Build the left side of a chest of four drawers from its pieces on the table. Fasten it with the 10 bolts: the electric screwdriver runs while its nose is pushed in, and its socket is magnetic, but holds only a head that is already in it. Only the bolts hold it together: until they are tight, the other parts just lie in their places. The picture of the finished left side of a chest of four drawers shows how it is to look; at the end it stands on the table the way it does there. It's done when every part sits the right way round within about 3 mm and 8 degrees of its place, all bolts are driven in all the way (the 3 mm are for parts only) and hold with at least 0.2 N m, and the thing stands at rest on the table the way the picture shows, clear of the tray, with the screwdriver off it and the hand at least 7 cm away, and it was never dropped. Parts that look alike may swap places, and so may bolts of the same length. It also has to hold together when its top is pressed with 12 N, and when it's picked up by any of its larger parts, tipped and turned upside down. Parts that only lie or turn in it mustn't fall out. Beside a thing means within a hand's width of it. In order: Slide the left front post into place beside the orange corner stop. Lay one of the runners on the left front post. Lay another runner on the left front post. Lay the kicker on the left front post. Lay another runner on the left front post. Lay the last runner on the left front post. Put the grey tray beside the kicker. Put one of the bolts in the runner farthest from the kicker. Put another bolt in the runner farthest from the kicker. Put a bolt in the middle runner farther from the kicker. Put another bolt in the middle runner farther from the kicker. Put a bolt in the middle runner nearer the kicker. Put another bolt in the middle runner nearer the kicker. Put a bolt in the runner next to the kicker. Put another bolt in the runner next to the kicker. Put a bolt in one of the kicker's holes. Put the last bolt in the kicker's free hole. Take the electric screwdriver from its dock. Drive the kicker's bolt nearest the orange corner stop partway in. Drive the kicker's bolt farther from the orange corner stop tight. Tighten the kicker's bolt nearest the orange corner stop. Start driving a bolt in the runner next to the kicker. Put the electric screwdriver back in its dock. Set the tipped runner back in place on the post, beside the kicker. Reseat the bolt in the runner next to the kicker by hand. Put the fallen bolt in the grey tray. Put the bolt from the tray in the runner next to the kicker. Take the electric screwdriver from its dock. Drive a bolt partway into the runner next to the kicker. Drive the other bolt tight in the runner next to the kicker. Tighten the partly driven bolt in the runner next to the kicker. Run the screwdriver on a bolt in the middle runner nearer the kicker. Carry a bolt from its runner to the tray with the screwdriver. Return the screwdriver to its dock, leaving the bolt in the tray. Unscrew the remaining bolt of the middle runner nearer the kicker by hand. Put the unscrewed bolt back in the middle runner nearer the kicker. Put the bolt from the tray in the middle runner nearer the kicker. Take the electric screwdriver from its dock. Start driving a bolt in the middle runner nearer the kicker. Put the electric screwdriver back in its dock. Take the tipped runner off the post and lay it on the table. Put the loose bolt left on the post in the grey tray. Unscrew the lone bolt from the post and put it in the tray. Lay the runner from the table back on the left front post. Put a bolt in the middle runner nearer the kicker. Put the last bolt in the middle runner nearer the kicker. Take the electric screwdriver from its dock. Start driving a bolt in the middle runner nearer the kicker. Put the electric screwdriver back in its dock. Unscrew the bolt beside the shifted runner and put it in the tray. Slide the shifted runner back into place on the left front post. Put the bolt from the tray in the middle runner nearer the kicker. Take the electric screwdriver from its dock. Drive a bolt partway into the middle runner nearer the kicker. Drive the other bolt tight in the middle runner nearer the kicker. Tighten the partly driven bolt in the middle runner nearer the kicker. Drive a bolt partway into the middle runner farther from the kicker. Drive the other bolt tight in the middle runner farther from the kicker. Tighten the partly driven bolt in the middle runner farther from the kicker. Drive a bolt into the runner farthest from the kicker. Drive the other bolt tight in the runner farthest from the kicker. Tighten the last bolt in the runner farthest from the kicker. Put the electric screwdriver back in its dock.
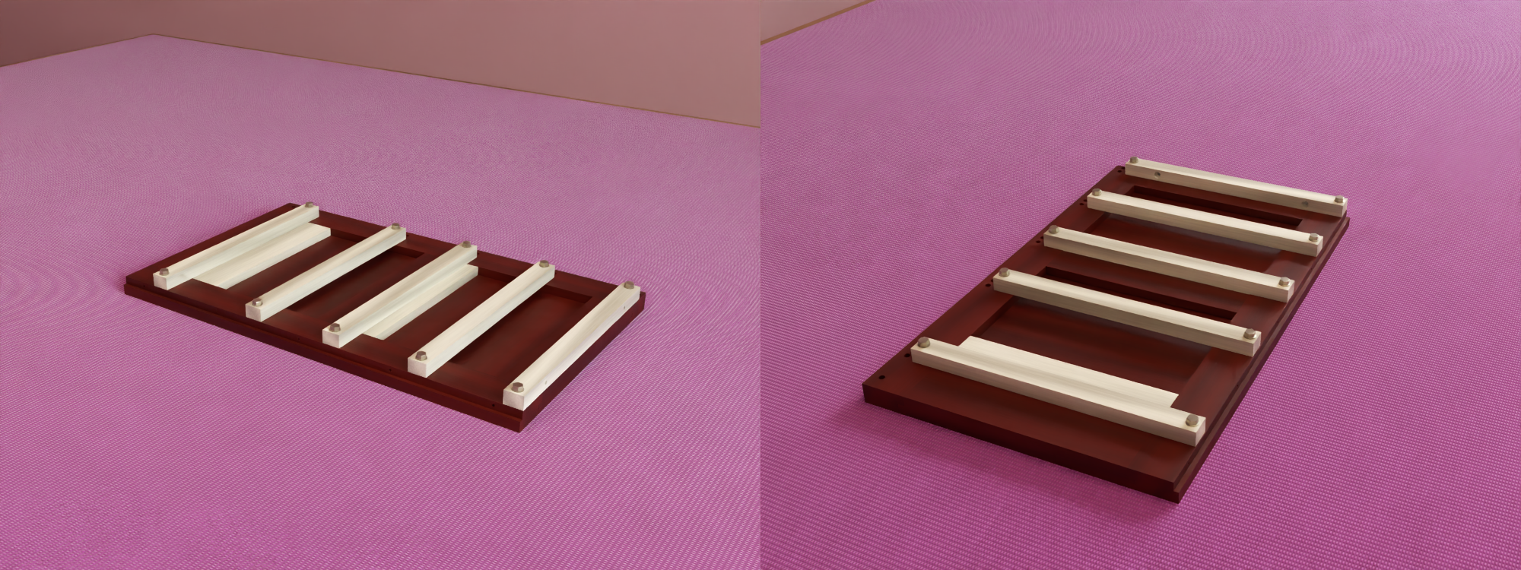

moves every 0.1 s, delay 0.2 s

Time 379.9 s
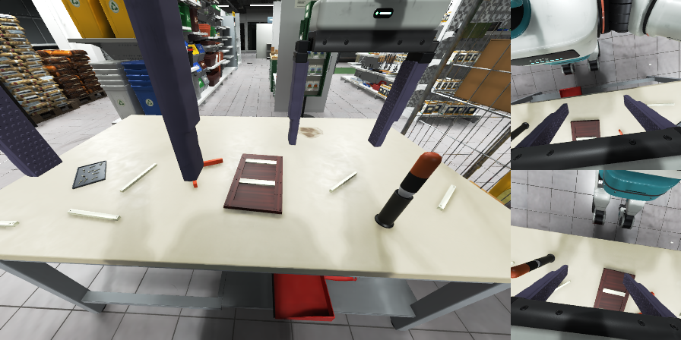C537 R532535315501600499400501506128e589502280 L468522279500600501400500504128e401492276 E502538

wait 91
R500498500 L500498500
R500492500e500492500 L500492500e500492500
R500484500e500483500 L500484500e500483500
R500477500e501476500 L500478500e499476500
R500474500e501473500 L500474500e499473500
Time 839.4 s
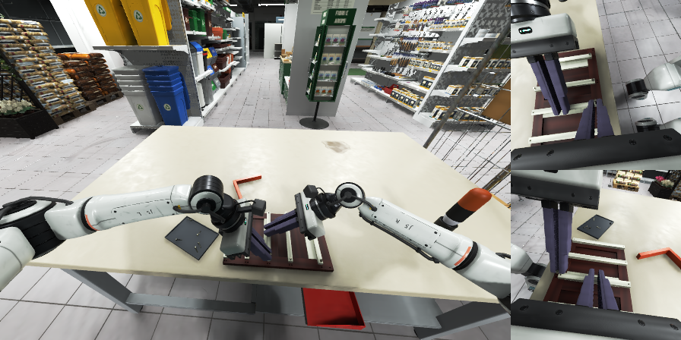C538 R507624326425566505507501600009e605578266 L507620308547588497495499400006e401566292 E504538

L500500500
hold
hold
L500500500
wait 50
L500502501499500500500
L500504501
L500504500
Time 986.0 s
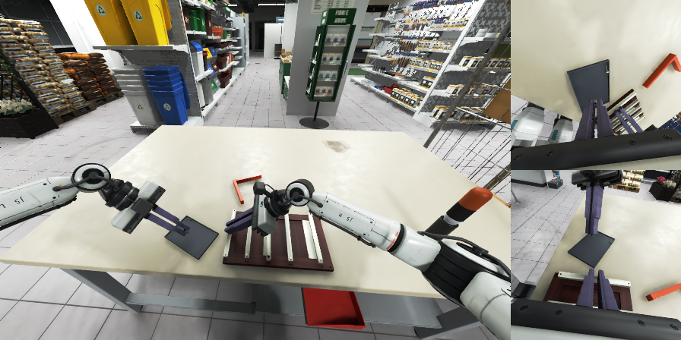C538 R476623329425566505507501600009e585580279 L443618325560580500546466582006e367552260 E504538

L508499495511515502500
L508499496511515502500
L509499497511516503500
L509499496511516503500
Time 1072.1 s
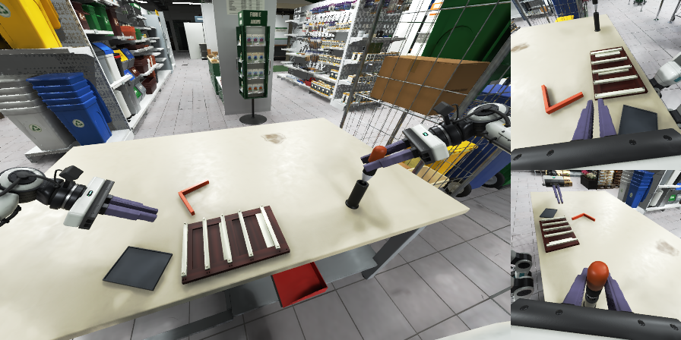C538 R591582362426564521528501596036e630547274 L427605331571567520529499404011e380563241 E484538

R500465500
R500469501 L500500500500500500503
R499473501 L505502497
R498477500 L512505493
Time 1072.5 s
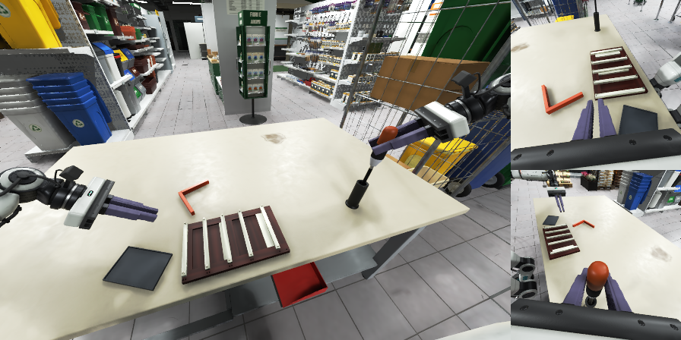C538 R591566361426564521528501596036e628546277 L427605331571567520529499404011e380563241 E484538

R489482497500499500500e498495504 L521510487
R474487495500497501500 L530514481500500500496
R461495493500495502500 L535517478
R453502491500494502500 L537518478
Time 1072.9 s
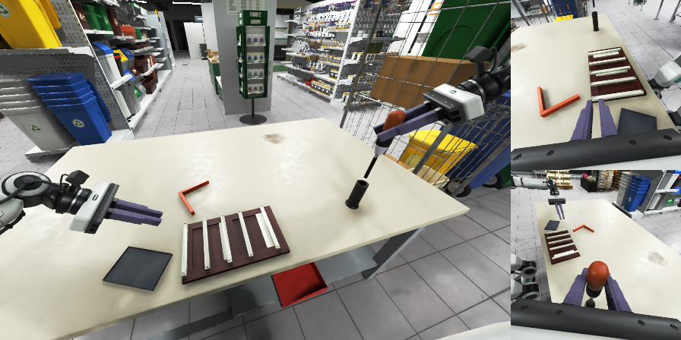C538 R589556361426564520527501596036e626544281 L432607328571567520529499404014e379565239 E484538

R449506490500494502500 L532517482500500500504
R449507490500494502500 L522516487
R449507490500494503500e497505505 L512515492
R449506490500494503500 L505513497e500504500
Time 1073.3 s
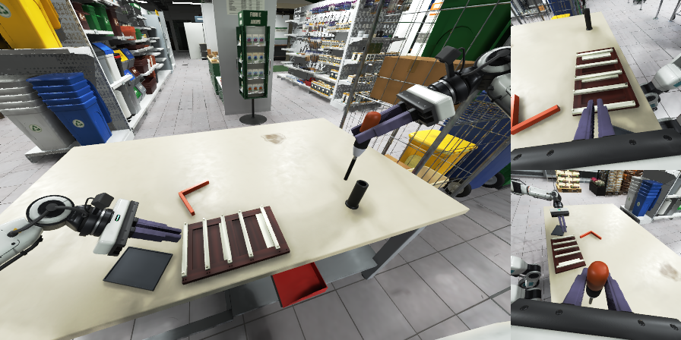C538 R570557358423562514520502598036e626546281 L447615319571568521529499404008e378568233 E484538

R448505491500495503500 L501510499
R447505490500494502500 L500505500
R448507490500494502500 L500503500
R450506490500494503500 L500503500
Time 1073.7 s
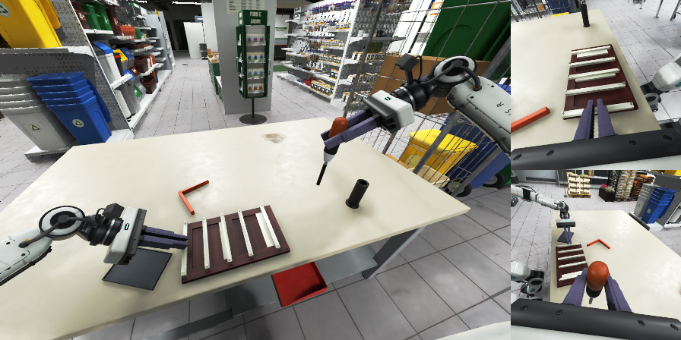C538 R547559354420559507511503599036e624548284 L450620317571568521529499404008e378569232 E484538

R450506490500494503500
R449507490500495503500
R449507491500495503500
R450508491500494502500
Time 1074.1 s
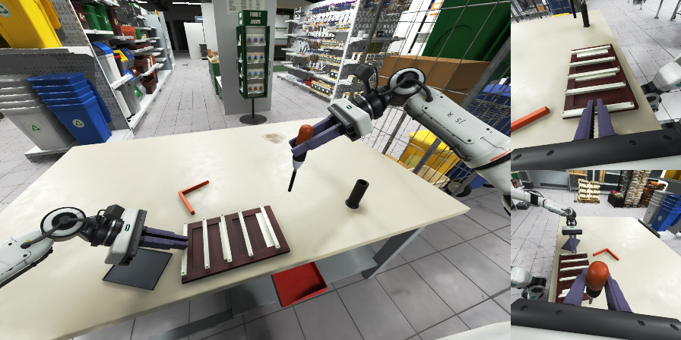C538 R525562350418557500502503600036e617552292 L450620318571567521529499404008e378570232 E484538

R450506491500494503500
R450506491500495503500
R450506490500495503500
R449507490500495503500
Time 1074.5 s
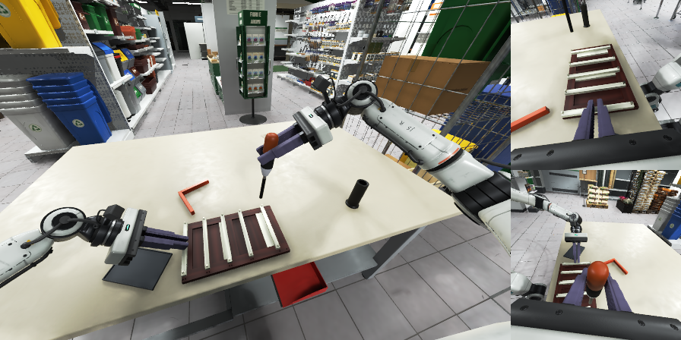C538 R502566346416554492493503600036e606557300 L450620318571567521529499404008e378570232 E484538

R449507490500495503500
R449506490500495503500
R450506490500495503500
R450506491501495503500
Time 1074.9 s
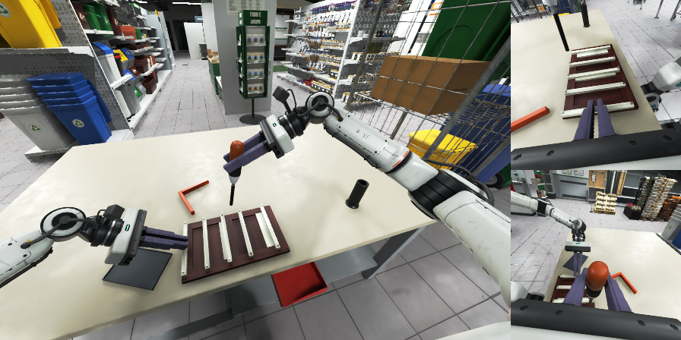C538 R480569342415550485485503599036e592561307 L450620318571567521529499404008e378570232 E484538

R452506492501495503500
R455506492500496503500
R466509493500497502500
R479512496500498502500
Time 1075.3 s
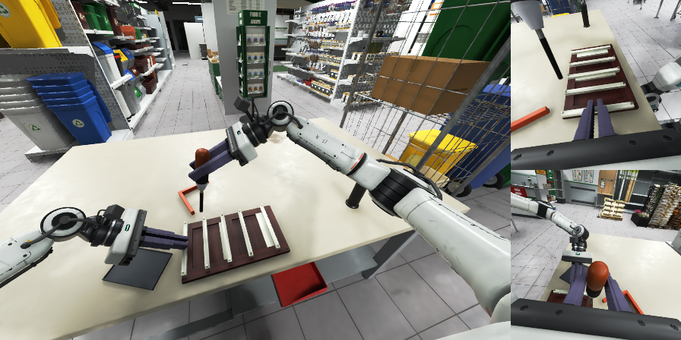C538 R458572337414546478476502597036e574564312 L450620318571567521529499404008e378570232 E484538

R490514499
R497514499
R500511500
R501505501
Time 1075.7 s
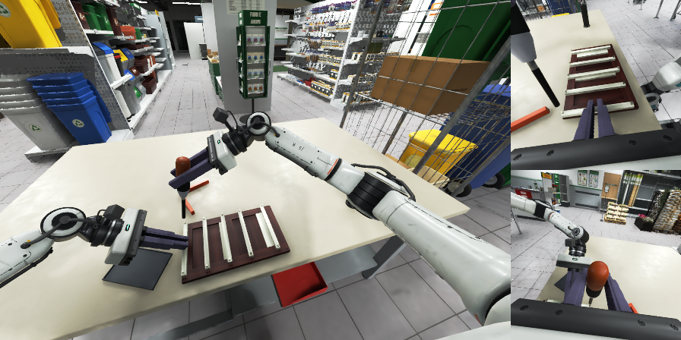C538 R447577335414544475473501596036e565567312 L450620318571567521529499404008e378570232 E484538

R500502500
R500502500
hold
hold
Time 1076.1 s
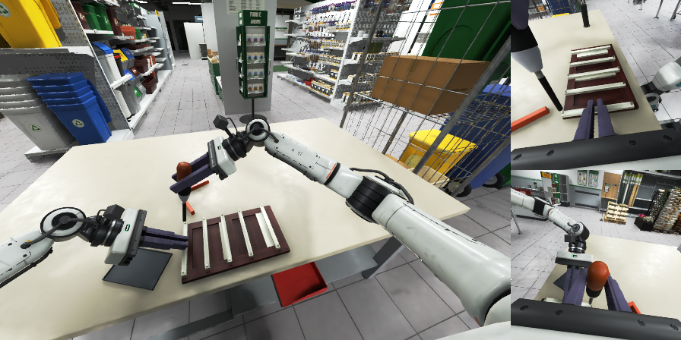C538 R447581335414544475473501596036e565568311 L450620318571567521529499404008e378570232 E484538

hold
hold
hold
hold
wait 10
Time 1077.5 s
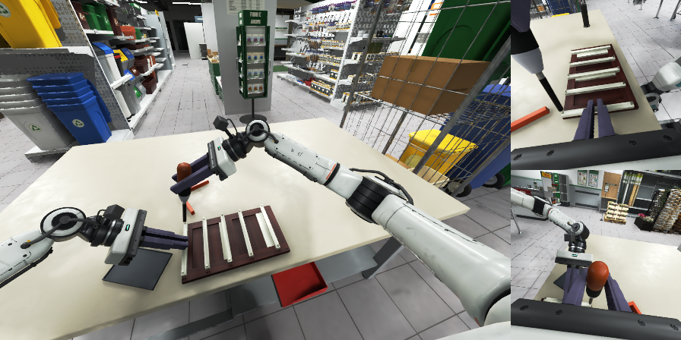C538 R447581335414544475473501596036e565569311 L450620318571567521529499404008e378570232 E484538

hold
hold
hold
hold
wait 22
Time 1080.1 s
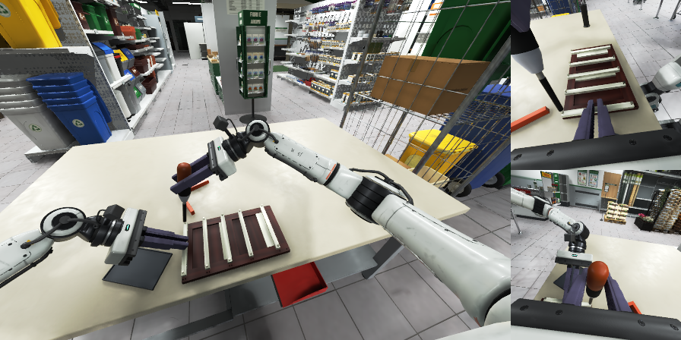C538 R447581335414544475473501596036e565569311 L450620318571567521529499404008e378570232 E484538

hold
hold
hold
hold
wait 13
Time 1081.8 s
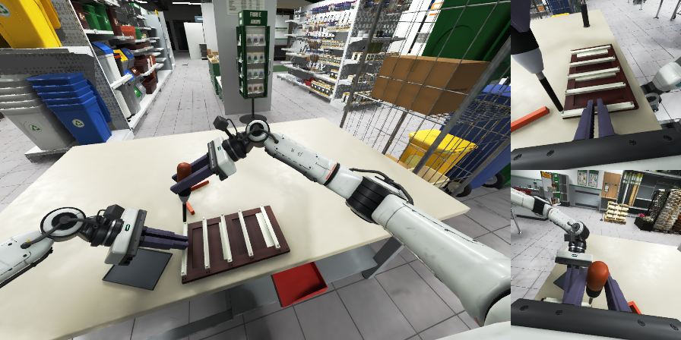C538 R447581335414544475473501596036e565569311 L450620318571567521529499404008e378570232 E484538

hold
hold
hold
hold
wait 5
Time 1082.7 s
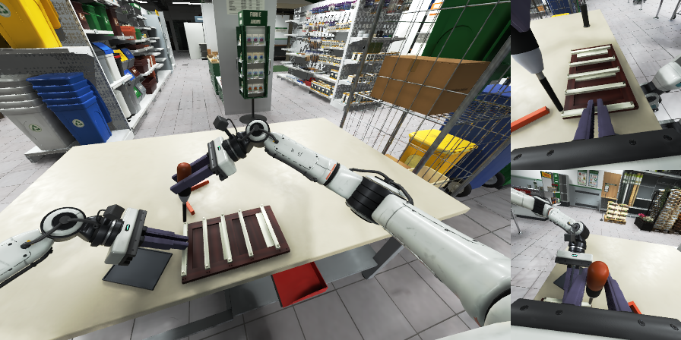C538 R447581335414544475473501596036e565569311 L450620318571567521529499404008e378570232 E484538

hold
hold
hold
hold
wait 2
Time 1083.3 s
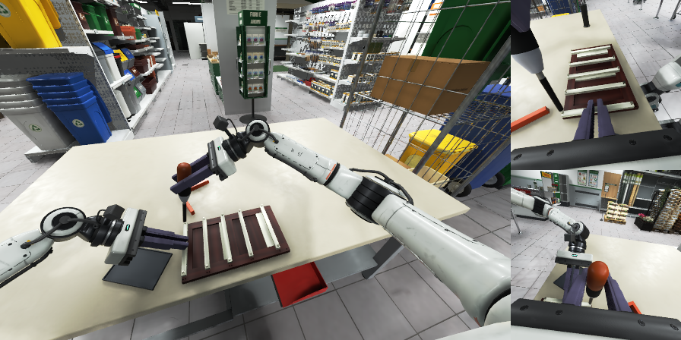C538 R447581335414544475473501596036e565569311 L450620318571567521529499404008e378570232 E484538

hold
hold
hold
hold
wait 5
